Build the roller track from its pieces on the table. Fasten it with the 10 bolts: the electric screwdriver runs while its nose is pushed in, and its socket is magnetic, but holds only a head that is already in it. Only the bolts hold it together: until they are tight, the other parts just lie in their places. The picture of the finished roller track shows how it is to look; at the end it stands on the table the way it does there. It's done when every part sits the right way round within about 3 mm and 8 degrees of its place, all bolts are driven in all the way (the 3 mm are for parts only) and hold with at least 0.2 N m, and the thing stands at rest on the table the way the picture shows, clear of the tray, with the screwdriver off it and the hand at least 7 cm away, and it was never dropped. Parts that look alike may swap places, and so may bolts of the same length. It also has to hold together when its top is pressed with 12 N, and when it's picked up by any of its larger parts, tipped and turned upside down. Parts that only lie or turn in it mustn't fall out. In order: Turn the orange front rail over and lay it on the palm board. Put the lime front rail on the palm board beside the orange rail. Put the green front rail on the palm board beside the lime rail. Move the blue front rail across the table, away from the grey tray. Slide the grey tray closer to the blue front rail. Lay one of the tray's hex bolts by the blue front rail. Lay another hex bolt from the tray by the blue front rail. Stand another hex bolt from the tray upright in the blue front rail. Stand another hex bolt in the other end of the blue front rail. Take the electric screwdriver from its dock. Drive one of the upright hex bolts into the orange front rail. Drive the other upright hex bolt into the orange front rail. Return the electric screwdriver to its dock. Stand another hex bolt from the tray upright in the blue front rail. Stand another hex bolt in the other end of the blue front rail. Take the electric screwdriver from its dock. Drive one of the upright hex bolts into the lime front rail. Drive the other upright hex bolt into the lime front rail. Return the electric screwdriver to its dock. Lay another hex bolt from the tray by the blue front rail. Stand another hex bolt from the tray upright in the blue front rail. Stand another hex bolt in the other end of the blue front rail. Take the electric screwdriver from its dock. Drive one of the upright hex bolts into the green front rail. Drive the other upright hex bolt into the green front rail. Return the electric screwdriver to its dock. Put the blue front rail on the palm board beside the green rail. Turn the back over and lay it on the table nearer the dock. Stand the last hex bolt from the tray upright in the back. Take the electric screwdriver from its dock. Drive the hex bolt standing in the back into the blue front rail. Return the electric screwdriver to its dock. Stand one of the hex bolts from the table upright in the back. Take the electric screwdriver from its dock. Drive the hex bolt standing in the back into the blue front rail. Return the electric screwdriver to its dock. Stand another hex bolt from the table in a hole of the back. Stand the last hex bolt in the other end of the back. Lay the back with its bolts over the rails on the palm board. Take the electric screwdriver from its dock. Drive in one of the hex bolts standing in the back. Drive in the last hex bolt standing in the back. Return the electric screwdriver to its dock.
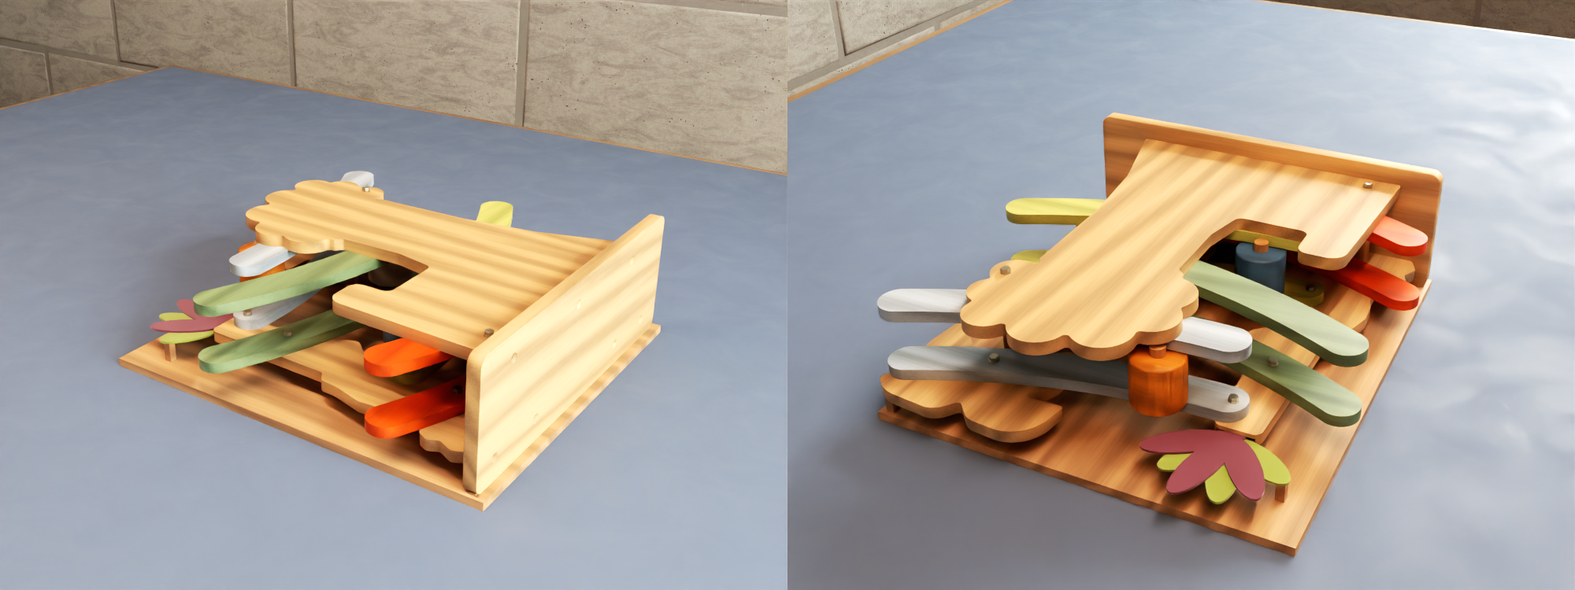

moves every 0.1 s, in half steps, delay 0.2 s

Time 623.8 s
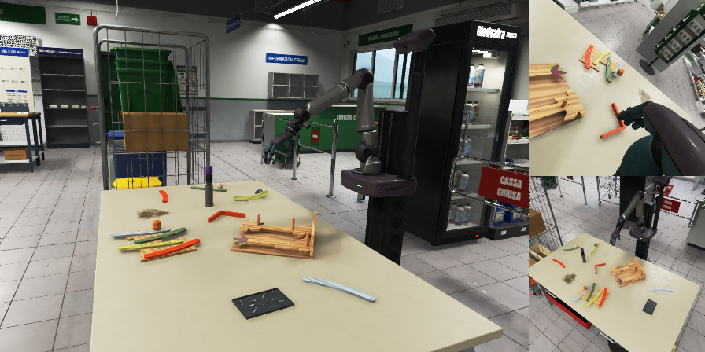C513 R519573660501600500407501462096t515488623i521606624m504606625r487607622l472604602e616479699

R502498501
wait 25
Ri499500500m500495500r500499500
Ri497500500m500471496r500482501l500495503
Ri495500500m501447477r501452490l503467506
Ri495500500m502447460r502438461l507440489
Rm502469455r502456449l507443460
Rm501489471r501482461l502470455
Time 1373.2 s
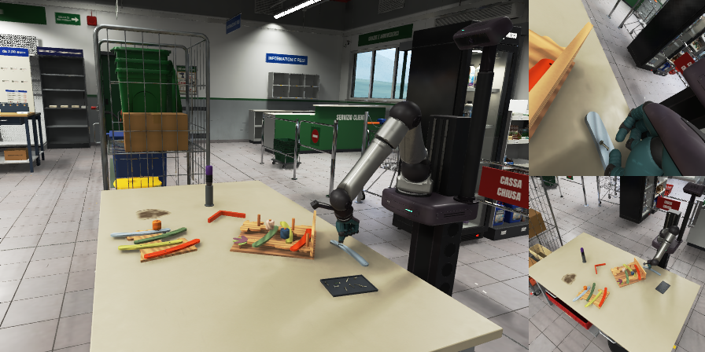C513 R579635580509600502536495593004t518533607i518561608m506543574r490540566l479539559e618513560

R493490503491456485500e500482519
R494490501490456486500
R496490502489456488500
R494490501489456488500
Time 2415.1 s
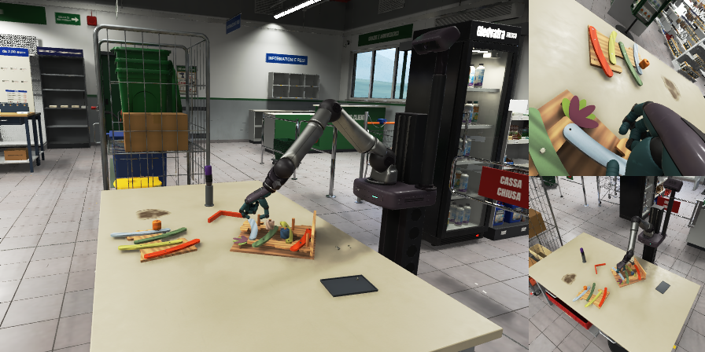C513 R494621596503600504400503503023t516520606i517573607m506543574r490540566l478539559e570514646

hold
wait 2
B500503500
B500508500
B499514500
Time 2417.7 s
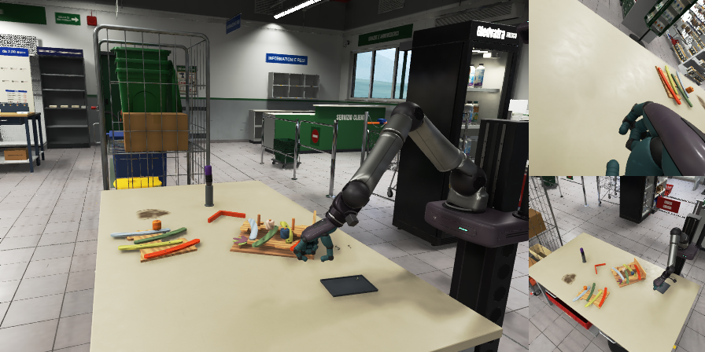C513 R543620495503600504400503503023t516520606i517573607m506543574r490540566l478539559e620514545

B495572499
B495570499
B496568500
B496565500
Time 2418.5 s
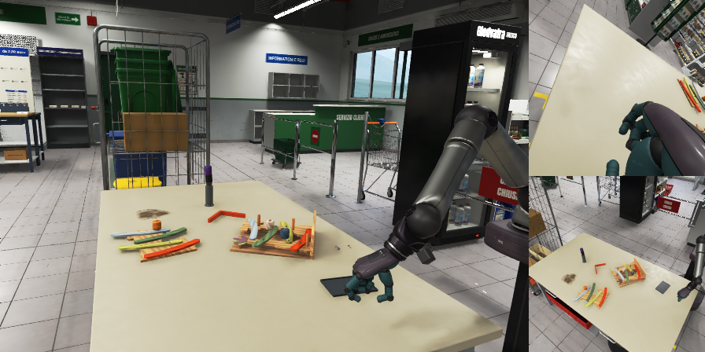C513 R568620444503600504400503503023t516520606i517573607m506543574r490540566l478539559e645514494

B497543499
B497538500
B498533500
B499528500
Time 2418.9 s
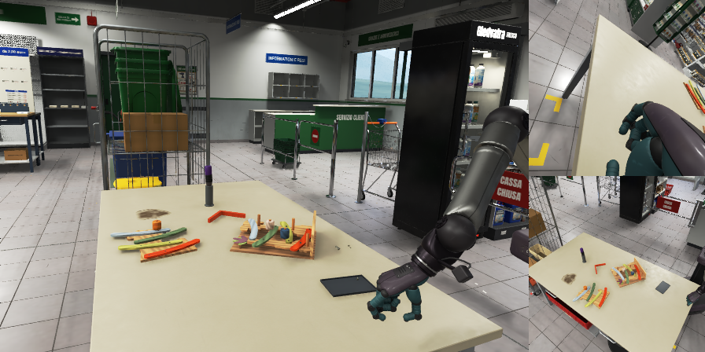C513 R576620427503600504400503504023t516520606i517573607m506543574r490540566l478539559e653514477

B499522500
B499516500
B499509500
hold
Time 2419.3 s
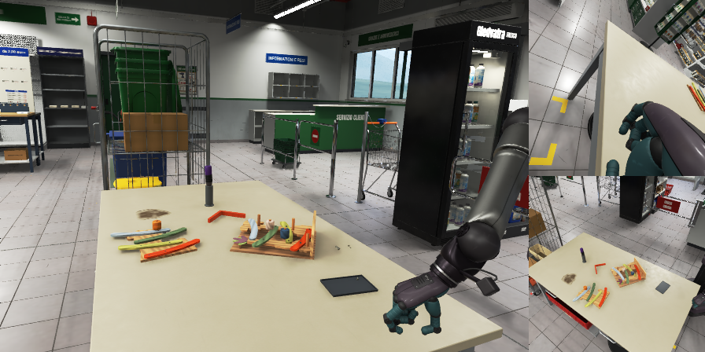C513 R580620418503600504400503504023t516520606i517573607m506543574r490540566l478539559e657514469

B500502496
B500506490
B500510482
B500514476
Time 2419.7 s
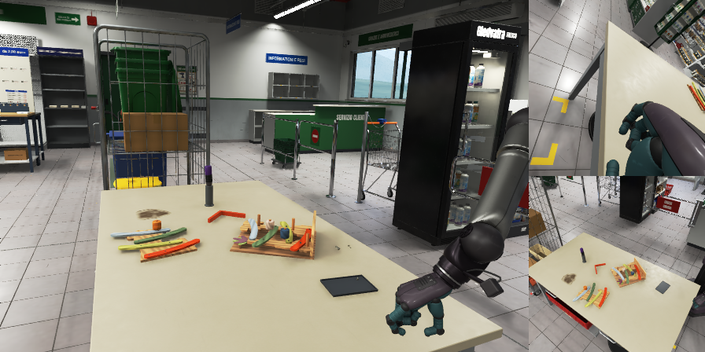C513 R580620419503600504400503505023t516520606i517573607m506543574r490540566l478539559e657514468

B501518469
B501522462
B501526456
B501529450
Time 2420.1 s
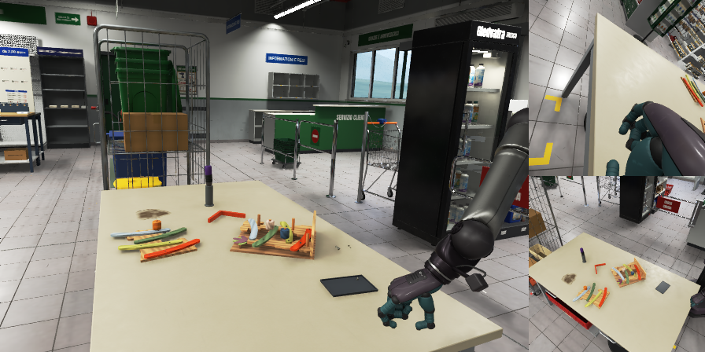C513 R577620426504600504401503514023t516520606i517573607m506543574r490540566l478539559e658514468

B502532444
B502534439
B502537434
B502540430
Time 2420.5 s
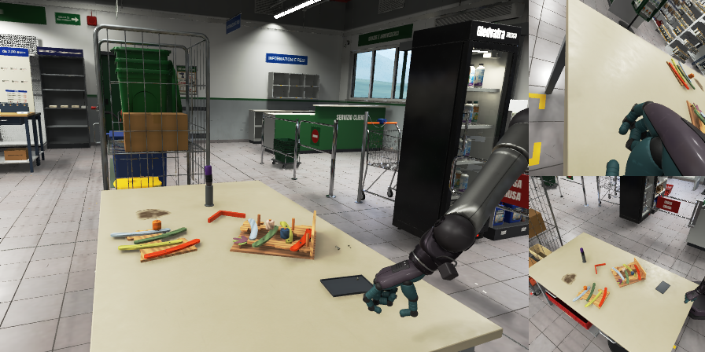C513 R573620440504600503404503529023t516520606i517573607m506543574r490540566l478539559e660514469

B503543426
B504545422
B504546419
B504547417
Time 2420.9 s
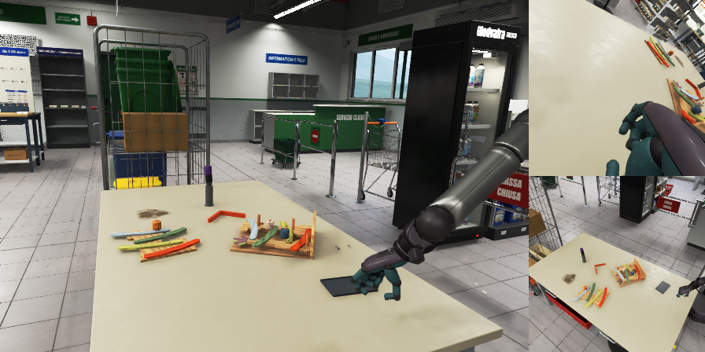C513 R571620460505600502413503549023t516520606i517573607m506543574r490540566l478539559e662514469

B503548415
B504549413
B504550412
B504550413
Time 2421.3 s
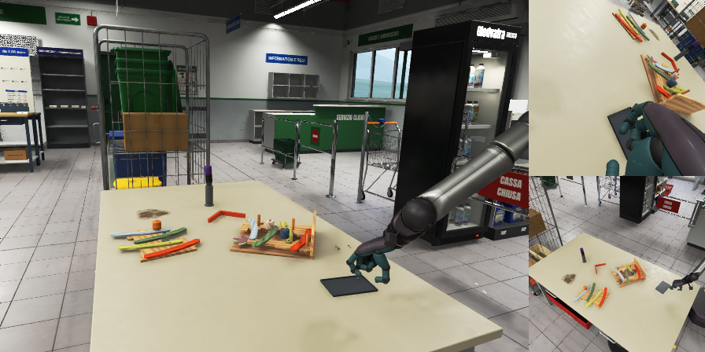C513 R574620482505600501428503569023t516520606i517573607m506543574r490540566l478539559e665514469

B504549413
B504549414
B504548415
B503547418
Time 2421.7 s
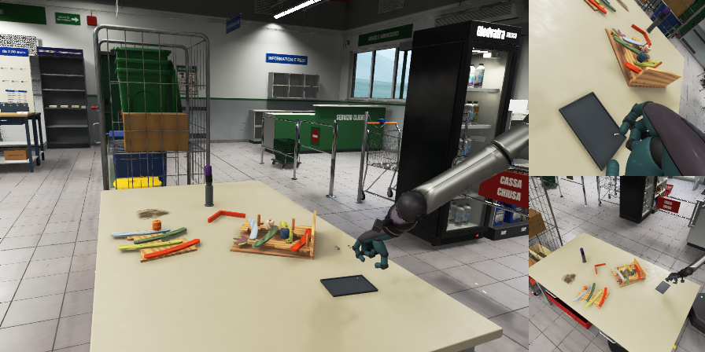C513 R582620501505600500445503583023t516520606i517573607m506543574r490540566l478539559e667515468

B503545421
B503543424
B503541427
B503539431
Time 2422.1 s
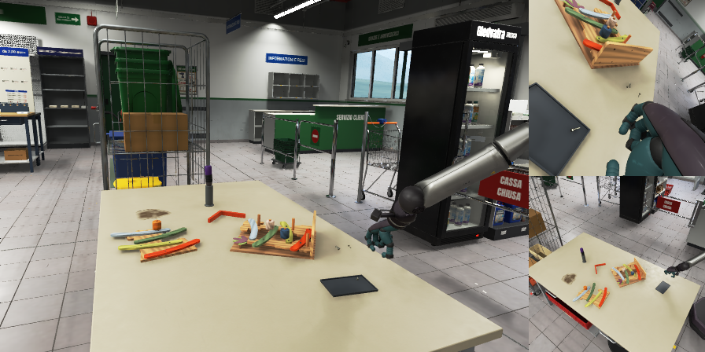C513 R596620521505600498469503595023t516520606i517573607m506543574r490540566l478539559e669514466

B502537436
B502534441
B501530447
B501527453
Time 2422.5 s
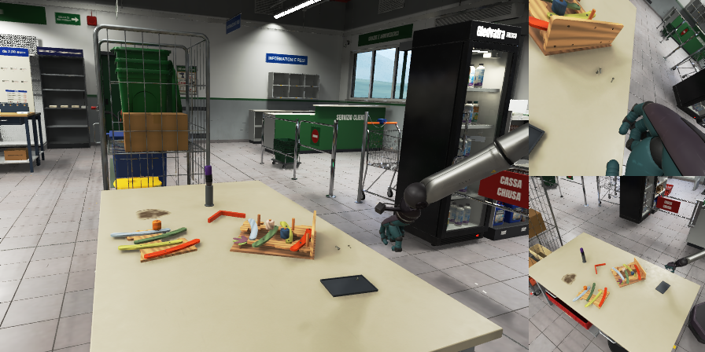C513 R609620533505600497488503599023t516520606i517573607m506543574r490540566l478539559e671514465

B501524459
B501520465
B500516471
B500512478
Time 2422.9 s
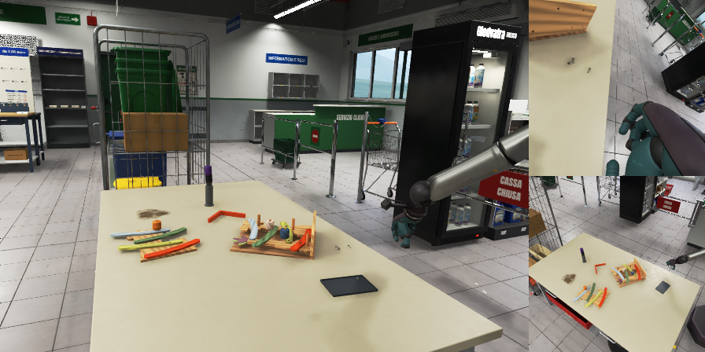C513 R618620539504600497500503600023t516520606i517573607m506543574r490540566l478539559e671514464

B500508485
B500504493
B500503498
B500505500
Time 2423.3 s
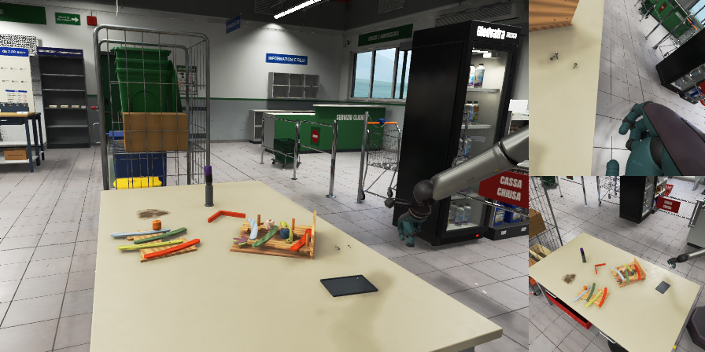C513 R623620541504600497505503600023t516520606i517573607m506543574r490540566l478539559e672514463

B500510500
B500515501
B500521501
B500526500
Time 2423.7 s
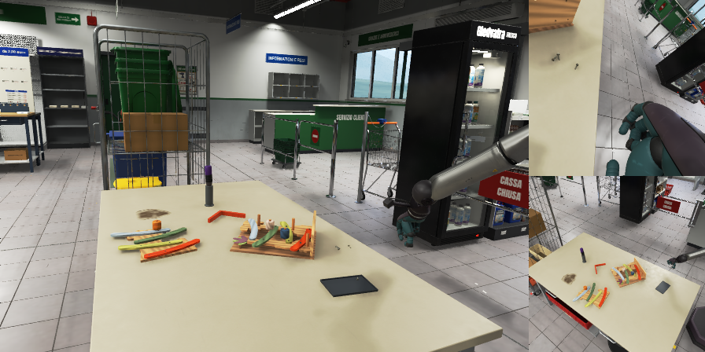C513 R619620539504600497505503600023t516520606i517573607m506543574r490540566l478539559e668514462

B500531500
B500535500
B500540500
B500544500
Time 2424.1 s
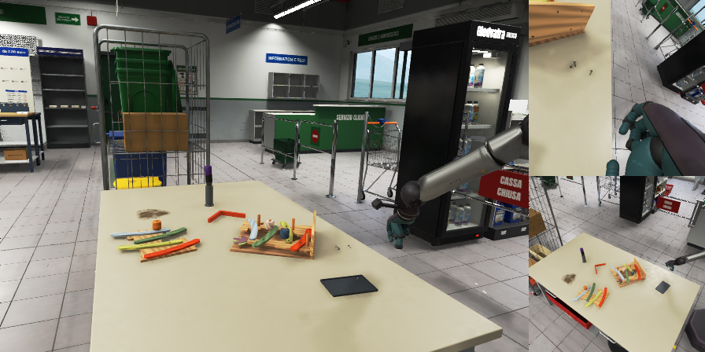C513 R608620535504600497505503600023t516520606i517573607m506543574r490540566l478539559e657514457

B500549500
B500553500
B500556500
B500559500
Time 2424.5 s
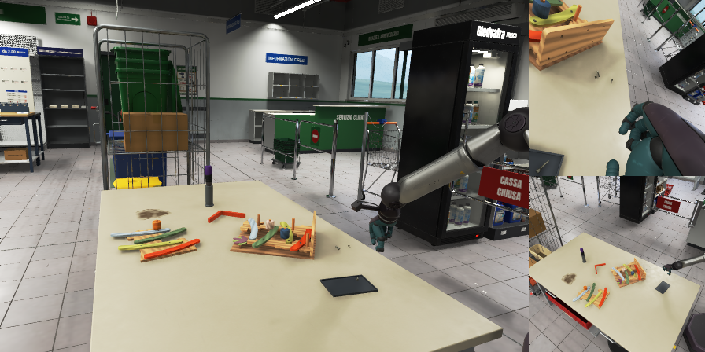C513 R589620527504600497505503600023t516520606i517573607m506543574r490540566l478539559e638514450

B500563500
B500566501
B500569501
B500571500
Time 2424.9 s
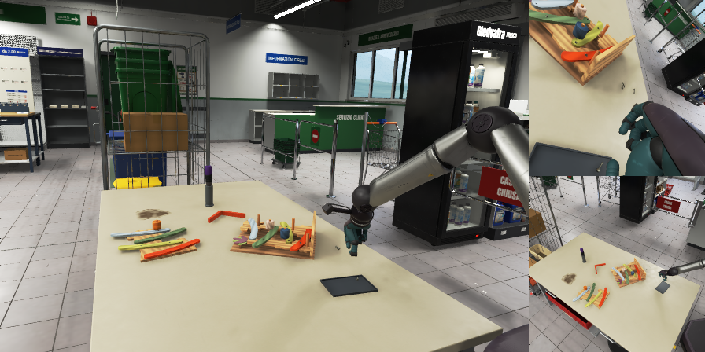C513 R564620518504600497505503600023t516520606i517573607m506543574r490540566l478539559e613514440

B500573500
B500574500
B500575500
B500576500
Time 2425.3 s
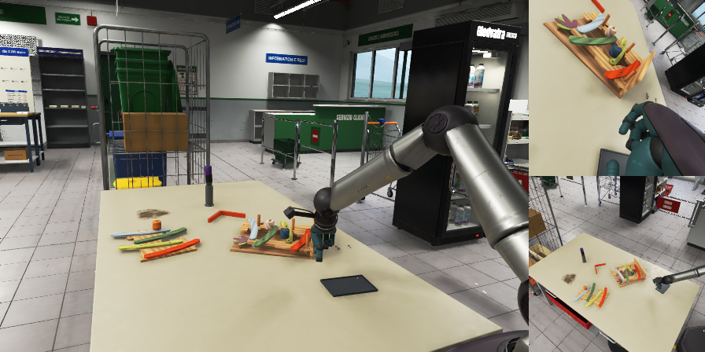C513 R536620506504600497505503600023t516520606i517573607m506543574r490540566l478539559e585514429

B500577501
B500578501
B500577500
B500577500
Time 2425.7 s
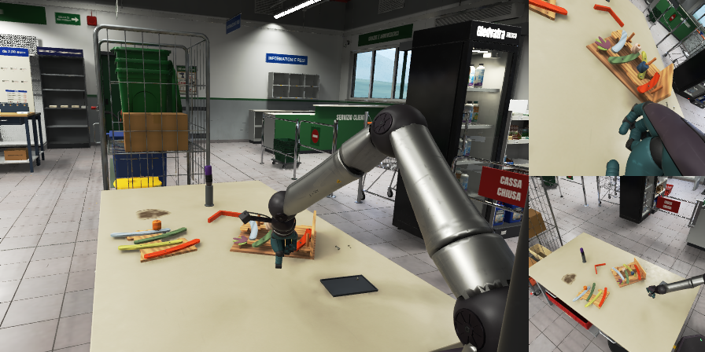C513 R505620494504600497505503600023t516520606i517573607m506543574r490540566l478539559e555514417

B500576500
B500575500
B500573500
B500571501
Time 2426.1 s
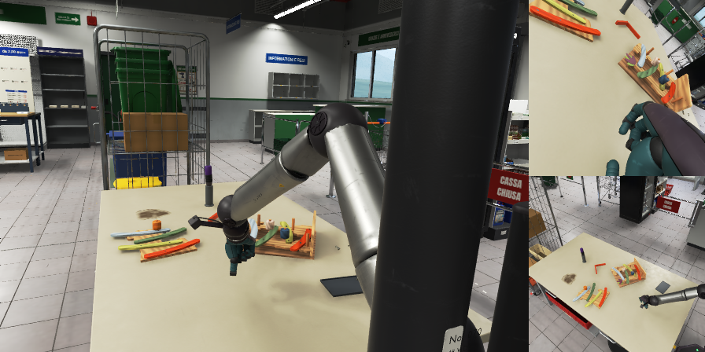C513 R475620482504600497505503600023t516520606i517573607m506543574r490540566l478539559e525514405

B500569501
B500566500
B500564500
B500561500
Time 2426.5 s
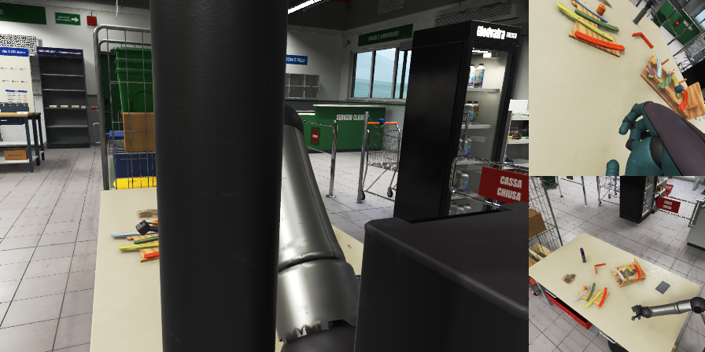C513 R451620473504600497504503600023t516520606i517573607m506543574r490540566l478539559e504514397

B500557500
B500553500
B500549500
B500545500
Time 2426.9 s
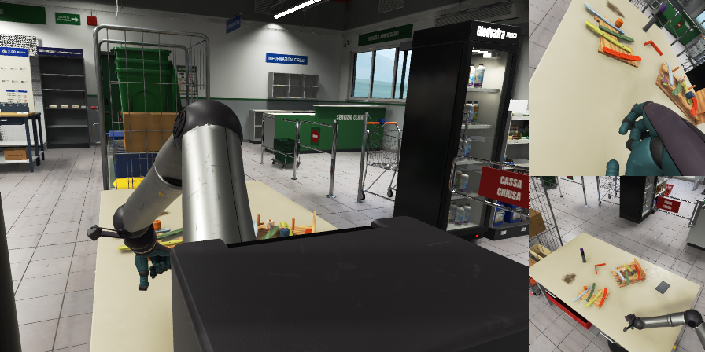C513 R425620462504600497504503600023t516520606i517573607m506543574r490540566l478539559e475514385

B500541500
B500537501
B500532500
B500527500
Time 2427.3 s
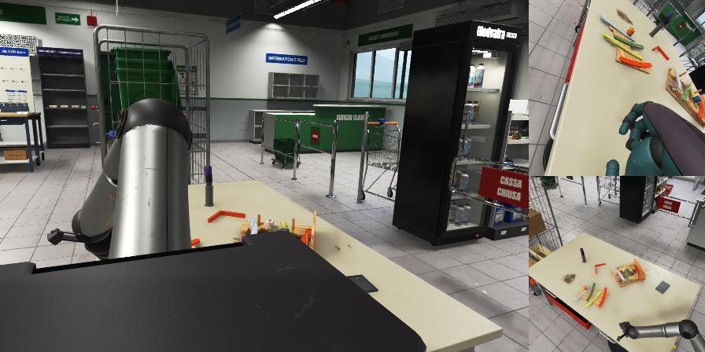C513 R408620456504600497504503600023t516520606i517573607m506543574r490540566l478539559e458514379

B500522500
B500517500
B500512500
B500506500
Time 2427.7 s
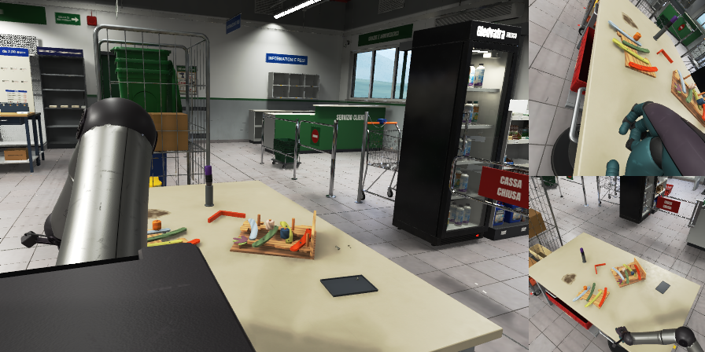C513 R399620452504600497504503600023t516520606i517573607m506543574r490540566l478539559e449514375

B500503499
B500503495
B500507488
B500512480
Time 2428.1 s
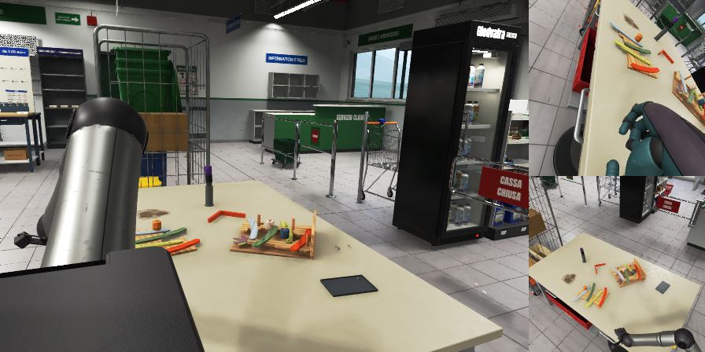C513 R399620452504600497505503600023t516520606i517573607m506543574r490540566l478539559e447514374

B500517473
B501521466
B501525460
B501529453
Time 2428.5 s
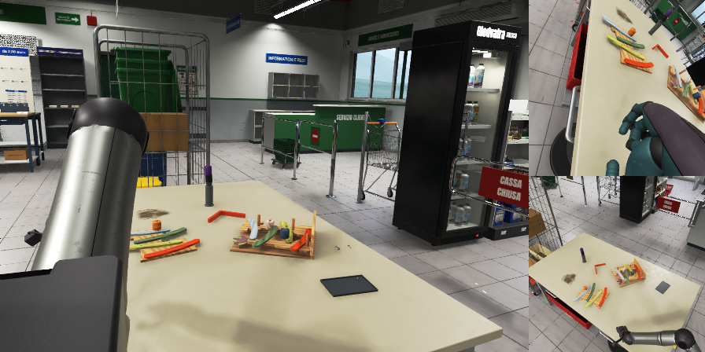C513 R404620454504600496512503599023t516520606i517573607m506543574r490540566l478539559e447514373

B501532447
B502535442
B503538437
B503541432
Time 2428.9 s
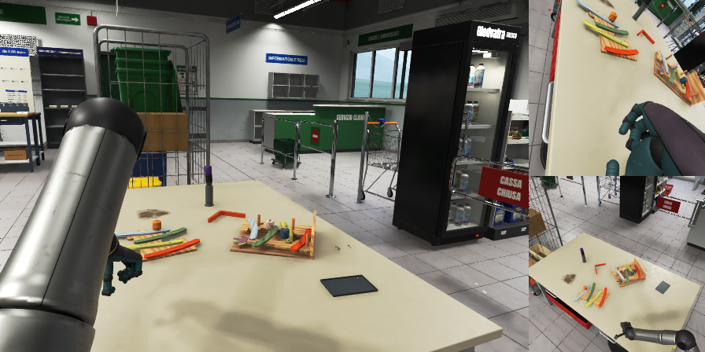C513 R415620457503600496525503597023t516520606i517573607m506543574r490540566l478539559e447514372

B503544427
B503547424
B503548420
B504550418
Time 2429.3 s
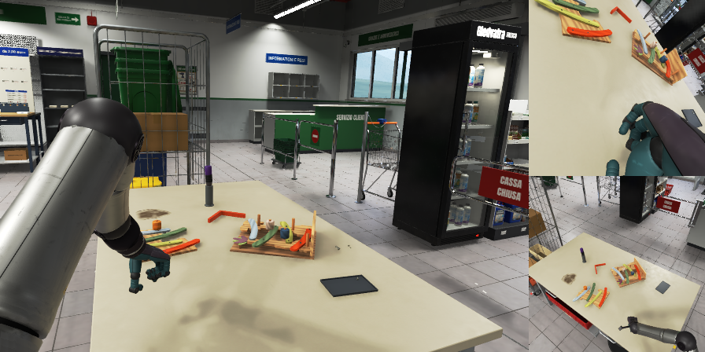C513 R435620460502600495547503588023t516520606i517573607m506543574r490540566l478539559e446514370

B504551415
B504552414
B504552413
B505553413
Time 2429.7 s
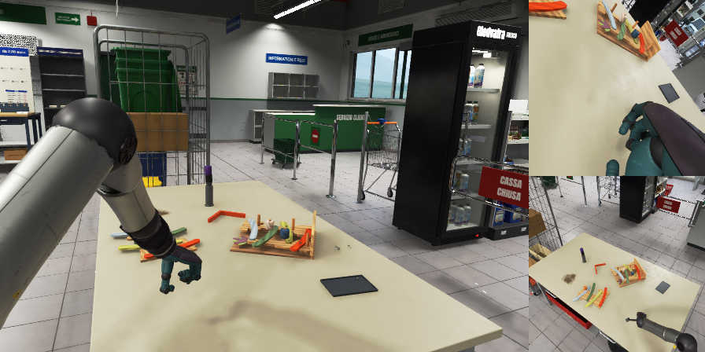C513 R456620458501600495567503574023t516520606i517573607m506543574r490540566l478539559e445515367

B505553413
B504552414
B504551415
B504550417
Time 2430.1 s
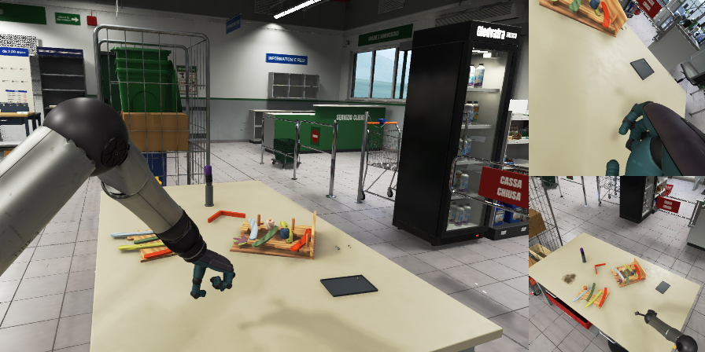C513 R476620451500600495584503555023t516520606i517573607m506543574r490540566l478539559e443515365

B503549420
B503547423
B503544427
B503541431
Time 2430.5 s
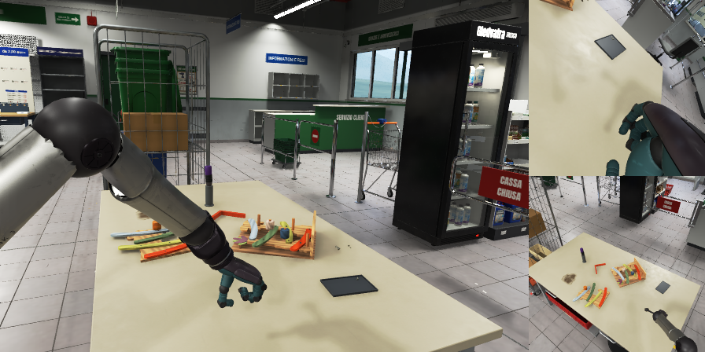C513 R491620441499600495593503536023t516520606i517573607m506543574r490540566l478539559e441514364

B502539436
B502536441
B502533446
B501529452
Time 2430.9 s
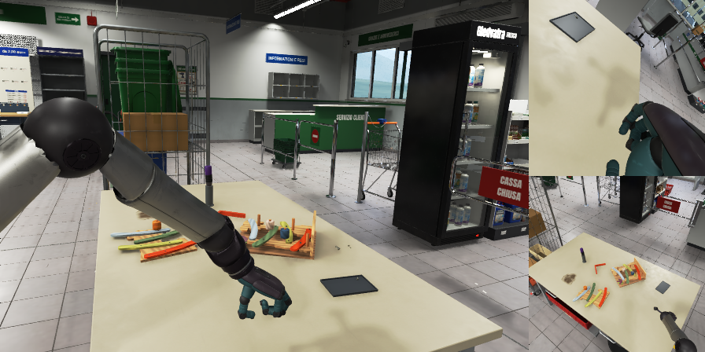C513 R503620428498600495598503517023t516520606i517573607m506543574r490540566l478539559e439514363

B501525459
B501521465
B500517472
B500513479
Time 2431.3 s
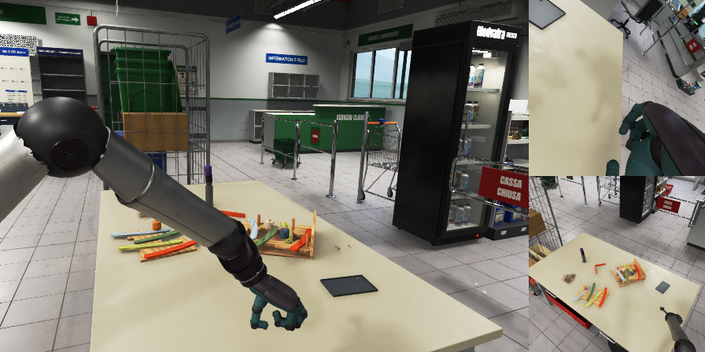C513 R510620419497600496600503504023t516520606i517573607m506543574r490540566l478539559e437514363

B500508486
B500504493
hold
hold
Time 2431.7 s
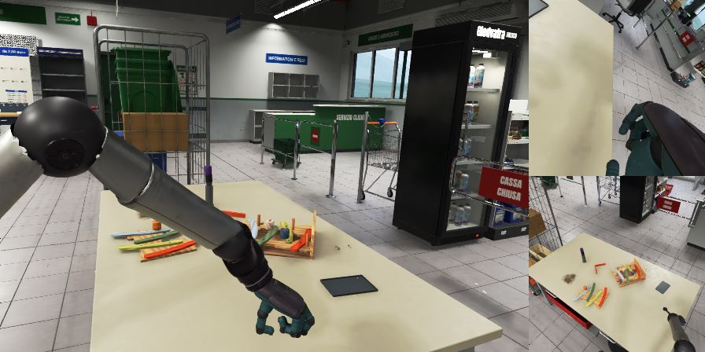C513 R512620414497600496600503498023t516520606i517573607m506543574r490540566l478539559e437514363

hold
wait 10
B500503500
B501509500
B501517500
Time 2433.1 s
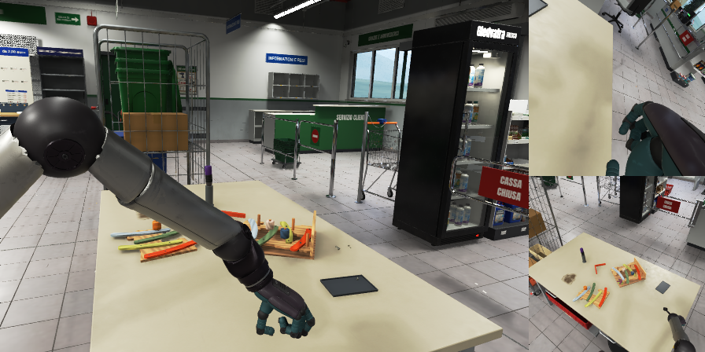C513 R512620414497600496600503498023t516520606i517573607m506543574r490540566l478539559e436514363

B502525499
B502533499
B503540499
B503546499
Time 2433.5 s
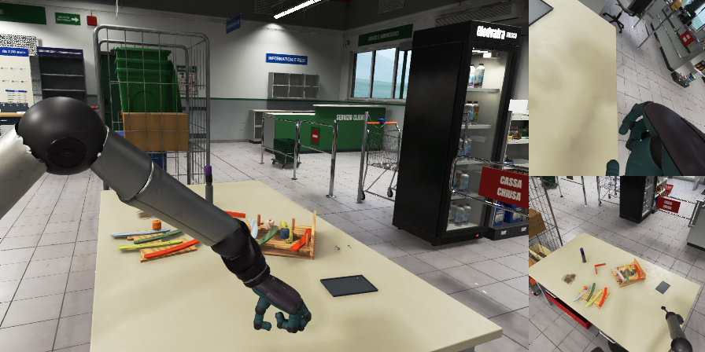C513 R510620421497600496600503498023t516520606i517573607m506543574r490540566l478539559e433514372

B503552499
B503558499
B504562499
B505566499
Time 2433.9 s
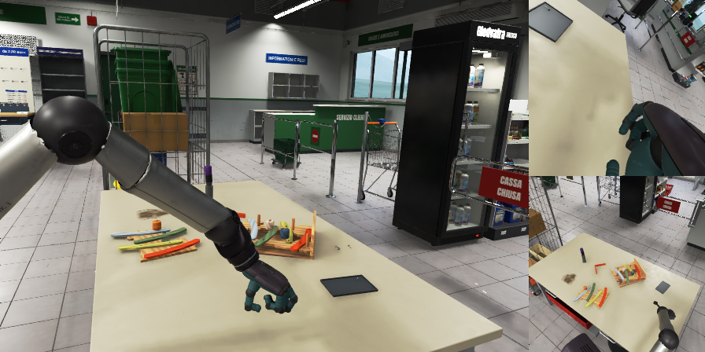C513 R504620437497600496600503498023t516520606i517573607m506543574r490540566l478539559e428514387

B505569499
B504572499
B504573499
B505574498
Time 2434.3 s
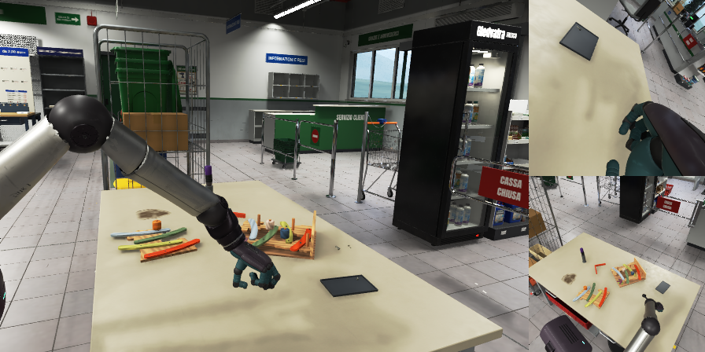C513 R494620467497600496600503497023t516520606i517573607m506543574r490540566l478539559e417514420

B505574498
B505573498
B505570499
B505567499
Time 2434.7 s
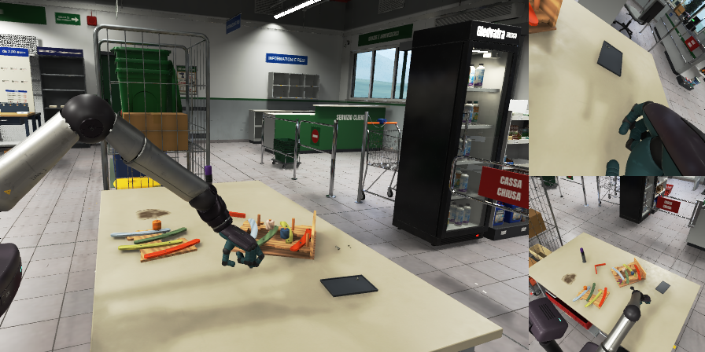C513 R484620496497600496600503497023t516520606i517573607m506543574r490540566l478539559e407514449

B504564499
B504560499
B503555499
B503549499
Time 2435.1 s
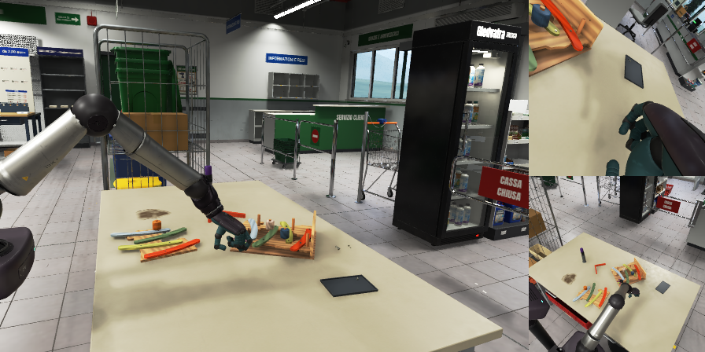C513 R476620522497600496600503496023t516520606i517573607m506543574r490540566l478539559e398514474

B503542499
B503536499
B502529499
B501521500
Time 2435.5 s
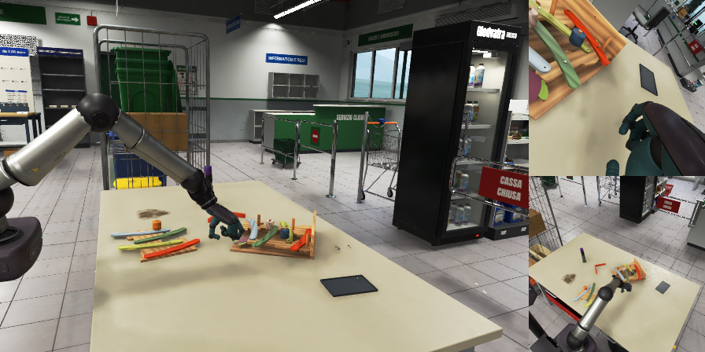C513 R470620539497600496600503496023t516520606i517573607m506543574r490540566l478539559e393514488

B500513500
hold
hold
hold
